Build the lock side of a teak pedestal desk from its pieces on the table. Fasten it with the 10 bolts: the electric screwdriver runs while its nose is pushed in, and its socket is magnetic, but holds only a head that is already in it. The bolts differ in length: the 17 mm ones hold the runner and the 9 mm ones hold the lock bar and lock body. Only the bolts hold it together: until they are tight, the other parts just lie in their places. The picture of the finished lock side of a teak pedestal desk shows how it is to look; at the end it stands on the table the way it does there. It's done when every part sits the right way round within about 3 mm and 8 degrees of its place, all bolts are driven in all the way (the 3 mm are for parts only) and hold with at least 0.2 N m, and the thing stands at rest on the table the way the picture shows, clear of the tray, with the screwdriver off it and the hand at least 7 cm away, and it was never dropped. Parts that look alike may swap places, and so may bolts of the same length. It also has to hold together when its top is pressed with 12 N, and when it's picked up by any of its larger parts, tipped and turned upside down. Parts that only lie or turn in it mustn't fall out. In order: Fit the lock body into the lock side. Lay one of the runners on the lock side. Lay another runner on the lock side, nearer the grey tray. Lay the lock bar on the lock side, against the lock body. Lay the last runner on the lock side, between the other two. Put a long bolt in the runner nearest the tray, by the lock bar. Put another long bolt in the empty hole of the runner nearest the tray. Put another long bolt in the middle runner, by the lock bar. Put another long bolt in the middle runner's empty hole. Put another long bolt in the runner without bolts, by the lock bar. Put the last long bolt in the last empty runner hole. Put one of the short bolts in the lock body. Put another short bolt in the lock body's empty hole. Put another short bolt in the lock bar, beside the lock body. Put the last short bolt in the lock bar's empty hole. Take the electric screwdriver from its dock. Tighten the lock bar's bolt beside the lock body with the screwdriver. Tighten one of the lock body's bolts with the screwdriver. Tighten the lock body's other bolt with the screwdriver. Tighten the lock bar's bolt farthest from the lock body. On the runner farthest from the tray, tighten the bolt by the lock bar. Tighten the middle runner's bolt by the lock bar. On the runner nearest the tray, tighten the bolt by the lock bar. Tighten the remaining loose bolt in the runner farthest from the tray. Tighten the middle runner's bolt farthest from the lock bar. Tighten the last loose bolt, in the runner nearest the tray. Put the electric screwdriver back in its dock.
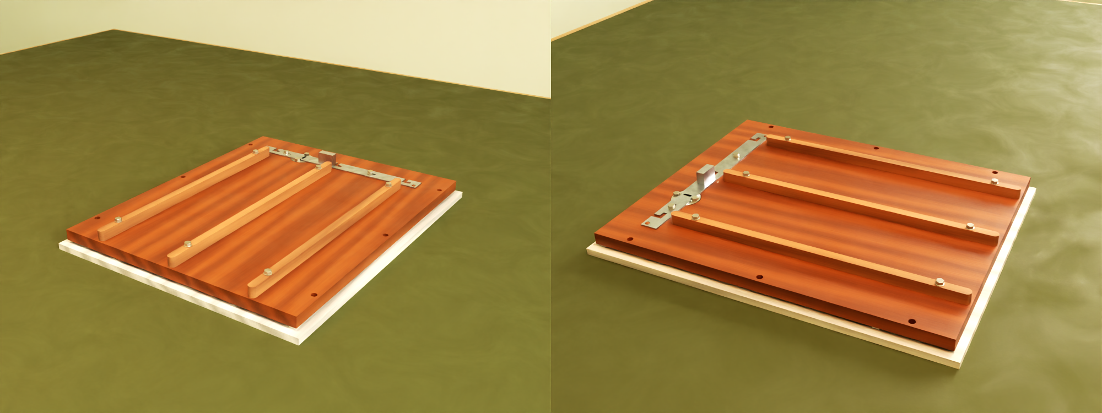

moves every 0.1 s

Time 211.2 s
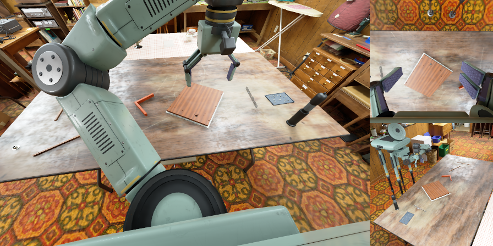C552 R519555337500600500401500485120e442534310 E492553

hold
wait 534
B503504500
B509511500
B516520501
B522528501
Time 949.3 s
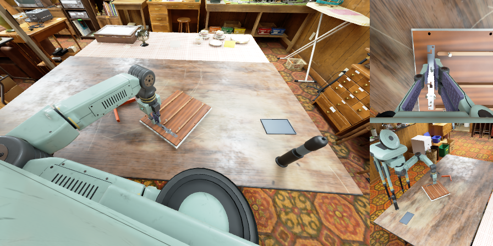C553 R461622348499600501561500580011e419556268 E519553

hold
hold
hold
hold
hold
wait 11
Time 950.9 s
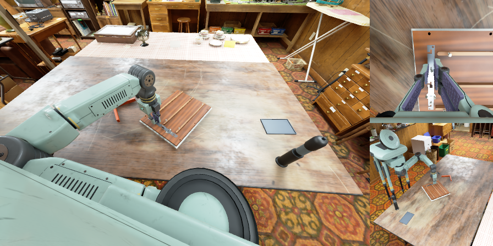C553 R461622348499600501561500580011e419556268 E519553

hold
hold
hold
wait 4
R500499500
R500494500
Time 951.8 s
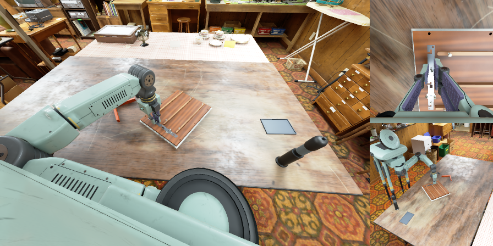C553 R461621348499600501561500580011e419556268 E519553

R502488499
R508482498500502500500
R518479496500504500500
R531478492500506500500
R539480489500508500500
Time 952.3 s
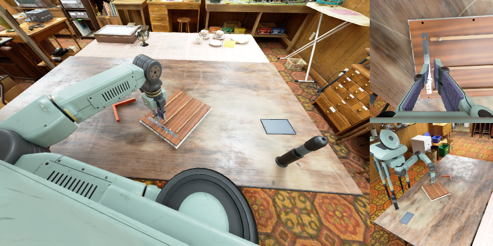C553 R470611346499600501566500575011e421551269 E519553

R542481487499509499500
R543482487499509499500
R544482487500509500500
R543482488500510500500
R543481489499509499500
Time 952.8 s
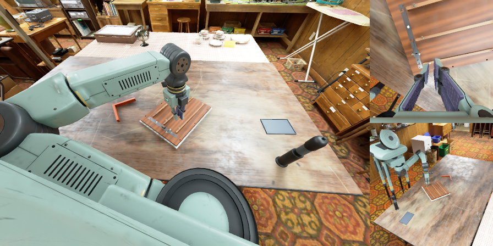C553 R493601339499600501578500563011e426543278 E519553

R543481489499509499500
R544482489499509499500e515496529
R544482488500510499500e516506536
R543482489500509499500
R543481489500509500500e525490530
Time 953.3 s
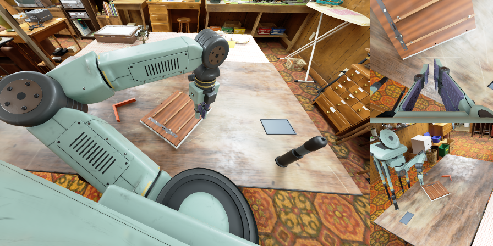C553 R517592334500600501587500549011e434540294 E519553

R544481489499509500500
R544481488499509500500e530498535
R543480488500509499500e531501535
R543480487500510499500
R543480487499509500500
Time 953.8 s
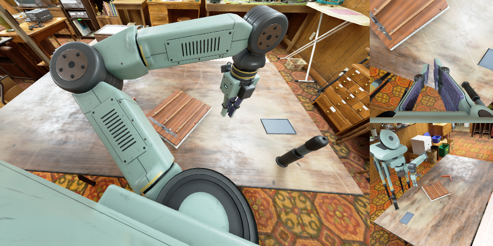C553 R540580327499600500594500533011e451535310 E519553

R544480487499509500500e541495529
R544481488500509499500e543501530
R544482489500509499500
R543482488500509499500
R544485485500508499540e545493515
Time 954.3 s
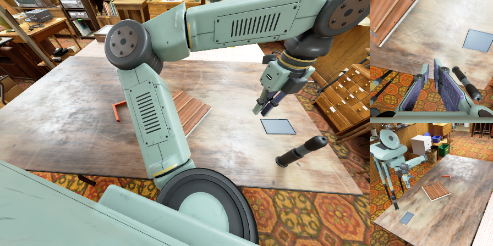C553 R563571321500600500599500517011e473530322 E519553

R544492483500505500540e546497514
R543497481500503500540e549505516
R542500478500501499540e547505512
R541501476500500499532
R540501475e547504505
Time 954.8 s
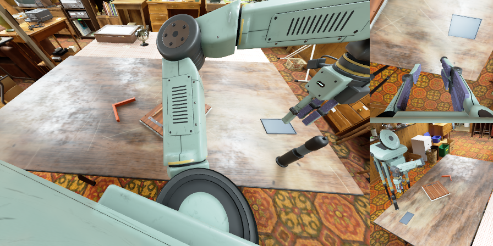C553 R586569310499600500599501514052e498530329 E519553

R541501475e549508505
R539504477
R535504479
R525503485
R516502492
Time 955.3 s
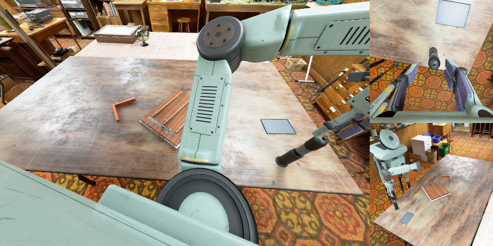C553 R603571300499600500599501514062e520530328 E519553

R507501497
hold
hold
hold
hold
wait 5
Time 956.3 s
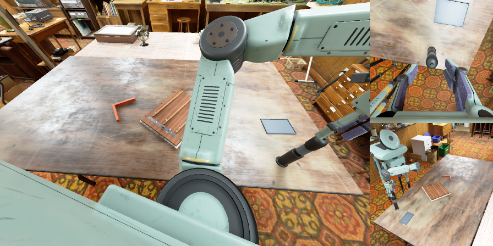C553 R604571299500600500599500514062e521530328 E519553

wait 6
R500501500
R500504500
R501510500
R502517500
R502521500e502512506
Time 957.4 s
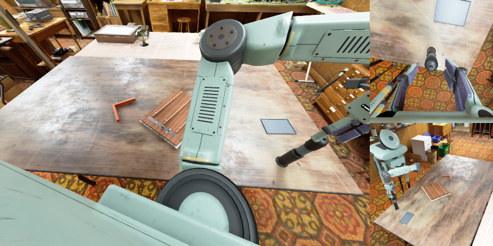C553 R605576299500600500599500514062e522532329 E519553

R501523500
R500522500
R499521500
R499517501
R500513500
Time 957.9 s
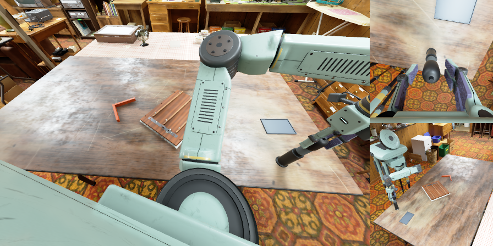C553 R605587299500600500599500514062e522537331 E519553

R500507500
hold
R500500500
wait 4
R500500500500500500460
R500500500500500500460
R500500500500500500460
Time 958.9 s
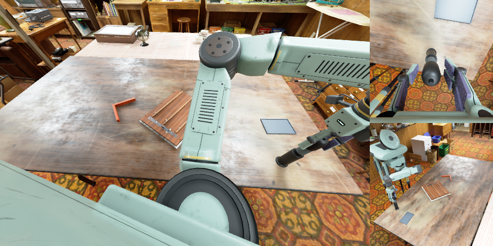C553 R605588299500600500599500514055e521538332 E519553

R500500500500500500460
R500500500500500500460
R500500500500500500463
hold
hold
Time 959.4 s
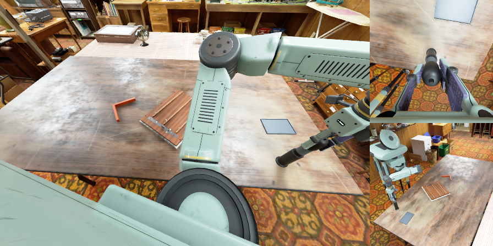C553 R605588299500600500599500514036e521538332 E519553

hold
hold
hold
hold
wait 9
R500493500
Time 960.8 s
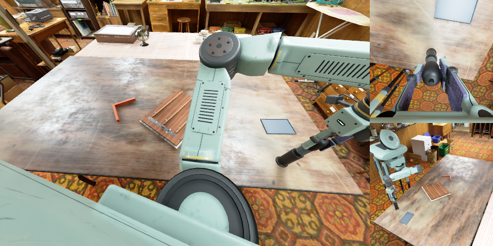C553 R605588299500600500599500514036e521538332 E519553

R500483499
R500469500
R500458500
R500454500
R500454499
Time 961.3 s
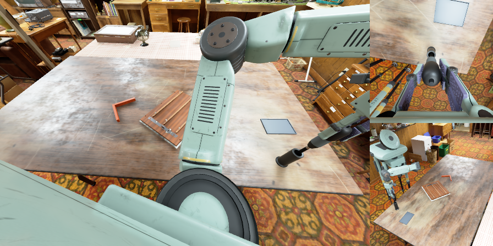C553 R605569299500600500599500514036e522530328 E519553

R497458500e502486491
R493463502
R480476506
R466488510
R457498512
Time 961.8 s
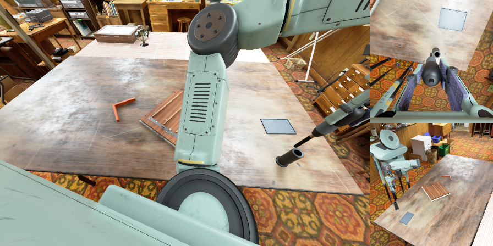C553 R594556302500600500599500514036e515525326 E519553

R452501513e455510509
R452503512
R451503511
R451503512
R452503512e457518501
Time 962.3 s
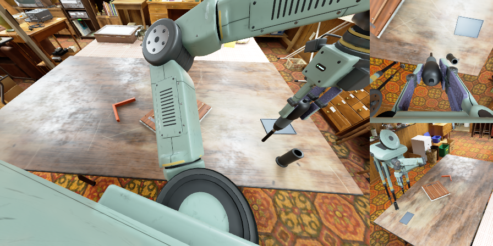C553 R569558308501600500599499514036e491531328 E519553

R452503512e453514495
R452503512e449506487
R451504512e446503480
R452505511e447503475
R453504512e448500468
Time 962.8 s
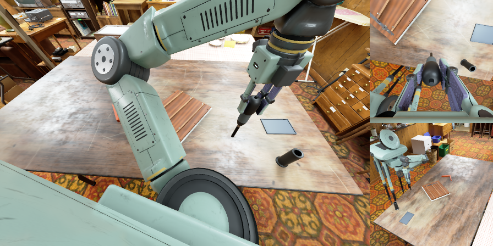C553 R543560314500600500599500514036e463536320 E519553

R454502512e452499464
R453501512e455500462
R452501512e458500459
R453501513e463500458
R452501513e467501458
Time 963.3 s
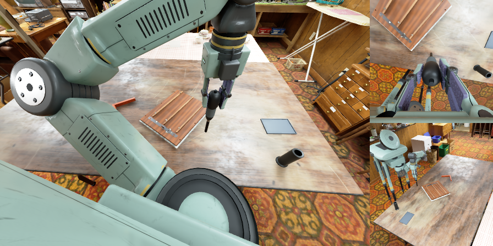C553 R518561320500600500599500514036e440536300 E519553

R453501513e472500457
R453502512e476499456
R454504511e480499458
R456506511e484497458
R461516509e486505467
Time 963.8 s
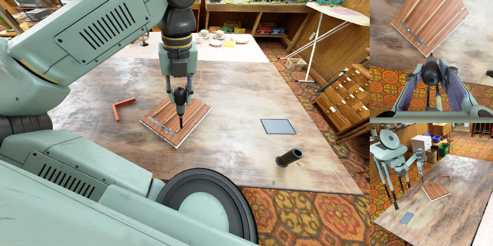C553 R493564326500600500599500514036e428537277 E519553

R468526508e487511474
R477532506e490507477
R485531504
R493522501
R497515501
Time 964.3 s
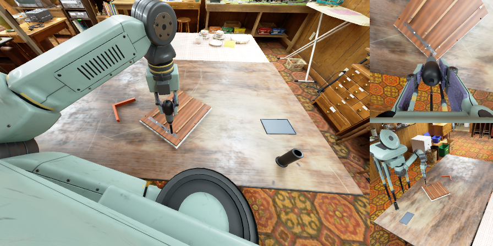C553 R484579328500600500599500514036e423543267 E519553

R500507500
hold
hold
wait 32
R500500502
R498501504
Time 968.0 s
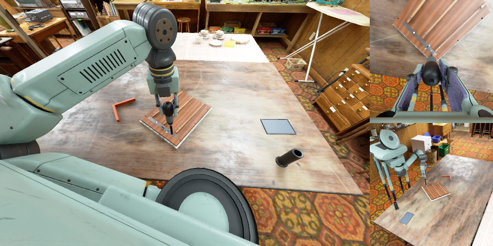C553 R484581329500600500599500514036e422544267 E519553

R497503506
R497503507
R498502507
hold
hold
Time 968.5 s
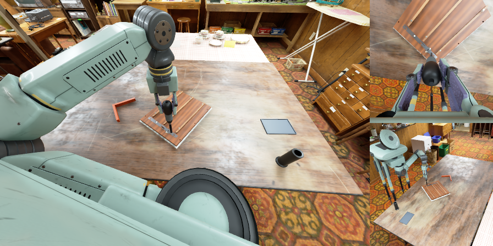C553 R483582332500600500599500514036e423544269 E519553

hold
hold
hold
hold
hold
hold
hold
hold
hold
R501499500
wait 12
R500499499
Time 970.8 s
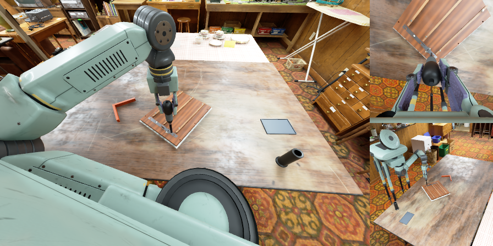C553 R483582332500600500599500514036e423544269 E519553

hold
hold
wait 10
R499500499
hold
R499499500
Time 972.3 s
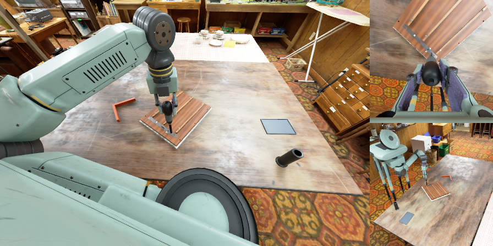C553 R483582331500600500599500514036e422545268 E519553

hold
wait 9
R500500500
R500501500
R500501500
R500501499
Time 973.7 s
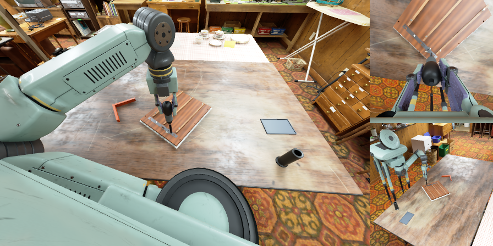C553 R483583331500600500599500514036e422545268 E519553

hold
R501500500
hold
hold
R501500500
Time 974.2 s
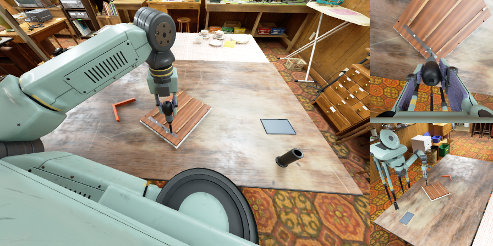C553 R483583331500600500599500514036e422544269 E519553

hold
R501500500
hold
hold
hold
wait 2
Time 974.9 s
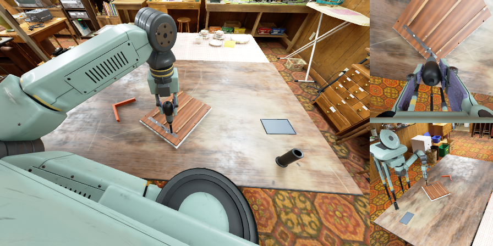C553 R483583331499600500599500514036e423544269 E519553

hold
R501501500
R501502500
hold
R500503500
hold
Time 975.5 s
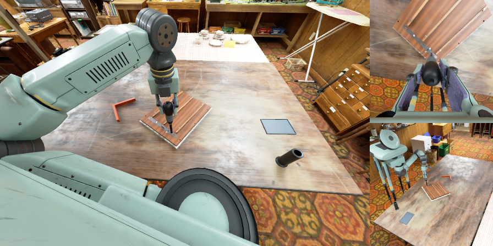C553 R484583331499600500599501514036e423544269 E519553

hold
R501503500
hold
hold
hold
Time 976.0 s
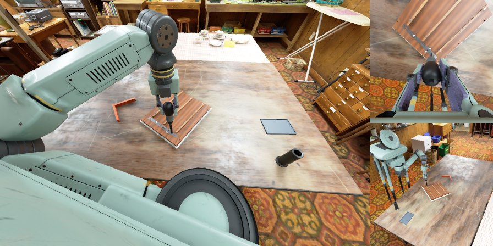C553 R484583331499600500599501514036e423544269 E519553

R500503500
hold
hold
hold
R500503500
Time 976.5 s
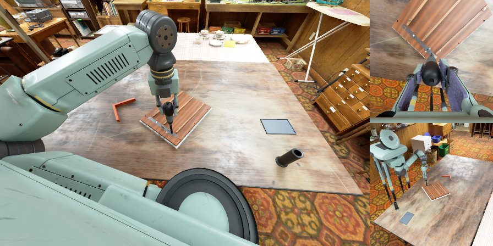C553 R484584331499600500599500514036e422545269 E519553

hold
R500503500
hold
hold
R500503500
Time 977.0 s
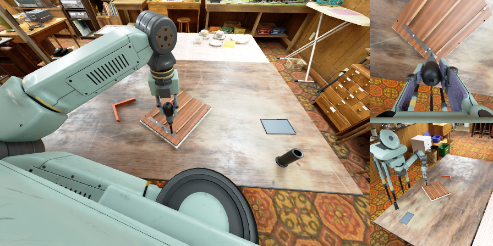C553 R484584331500600500599500514036e422545269 E519553

hold
hold
R500503500
hold
hold
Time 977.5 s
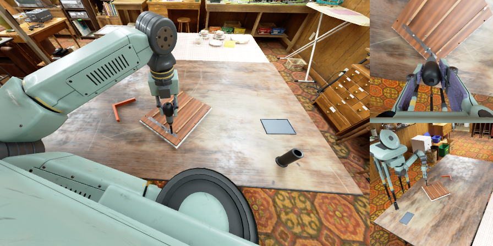C553 R484584331500600500599500514036e422545269 E519553

R500503500
hold
hold
R500503500
hold
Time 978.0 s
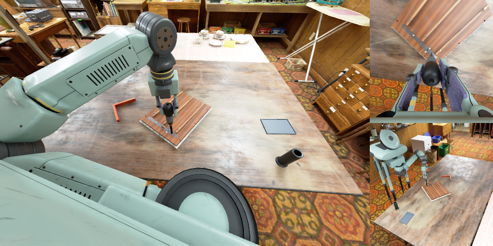C553 R484584331500600500599500514036e422545269 E519553

hold
R500503500
hold
hold
R501503500
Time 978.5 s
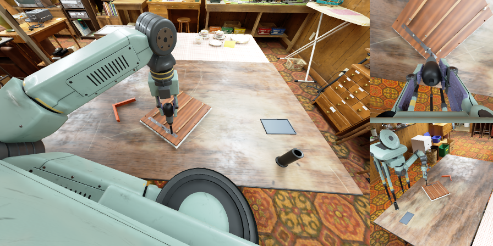C553 R484585331500600500599500514036e422545269 E519553

hold
R500503500
hold
R500503500
hold
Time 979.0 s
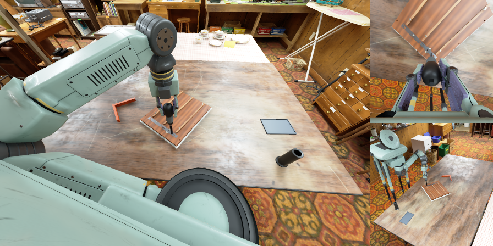C553 R484585331500600500599500514036e422545269 E519553

hold
R500503500
hold
hold
hold
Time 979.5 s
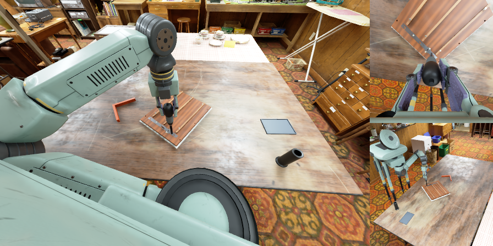C553 R484585331500600500599500514036e422545269 E519553

hold
Re505480489
hold
R501503500
R501502500
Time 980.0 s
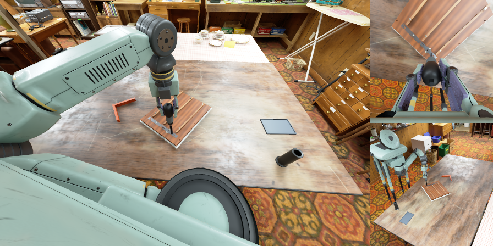C553 R484585331499600500599500514036e424540266 E519553

R500496500
R500490500
R500491500
hold
hold
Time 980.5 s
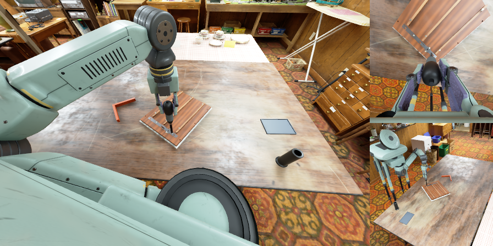C553 R484582331500600500599500514036e424539266 E519553

hold
hold
hold
hold
R500498500
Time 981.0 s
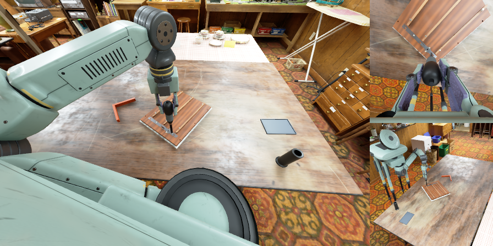C553 R484582331500600500599500514036e424539266 E519553

R500495500
R498491499
R494489499
R490491498
R487498498
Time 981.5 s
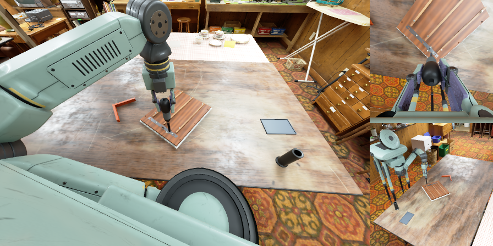C553 R481578331500600500599500514036e424538264 E519553

R488505498
R493507498
R498505499
hold
R500500500
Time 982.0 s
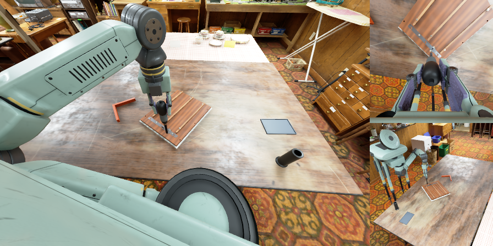C553 R478581330500600500599500514036e423541262 E519553

hold
hold
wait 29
R497499500500500498500
R494499500500500496500
R488499499500500493500
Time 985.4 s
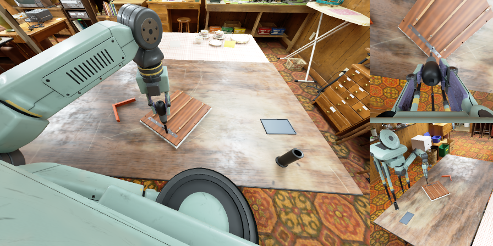C553 R477581330503600500599497514036e422542261 E519553

R483499499501500490500
R479500499501500487500e492520478
R477501499500500486500e495514474
R477502498500500486500
R478503499501500486500
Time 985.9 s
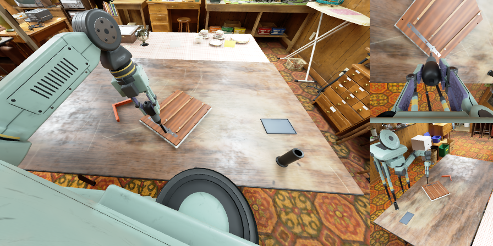C553 R467581329523597501596477514036e418552250 E519553

R478504500501500486500
R478506500500500486500
R481506499500500488500e497521491
R484507499501500490500e499512489
R489506500501500493500e500502490
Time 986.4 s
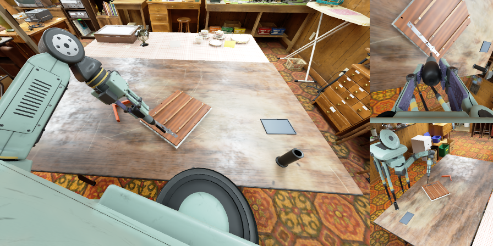C553 R456585329547588502587453513036e416565244 E519553

R494504500500500496500e501497493
hold
R499500500500500499500
hold
hold
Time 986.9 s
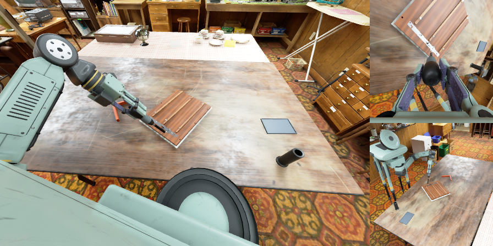C553 R454586329551586502585449513036e417564242 E519553

hold
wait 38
R501501502
R501502503
R501502504
R501502504
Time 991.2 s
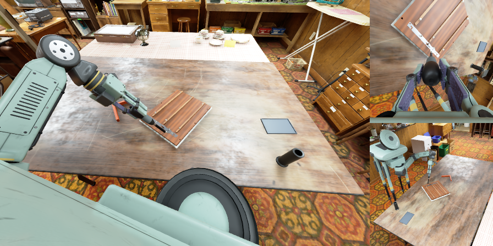C553 R455586330551586502585449513036e416564243 E519553

R501502504
R501502503
hold
hold
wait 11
R500500501
